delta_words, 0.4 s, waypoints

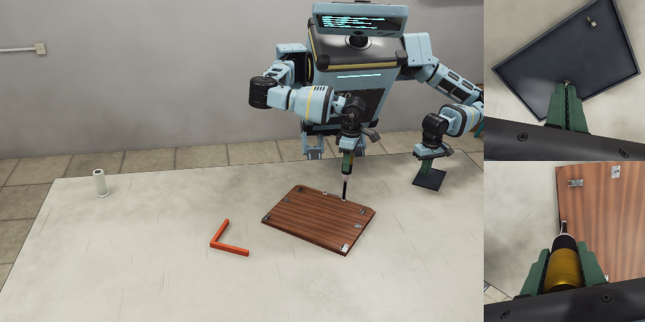R 338 827 1314, 0 100 0, -43 1 -91, 35. L 692 980 1491, 0 100 0, -97 0 -23, 2. Base. Camera 995, -2 52 85, 100 3 0

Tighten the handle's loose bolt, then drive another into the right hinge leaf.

R left 1 down 4 near 1 tipaway 0 close 10 L down 1 close 2 B500500500
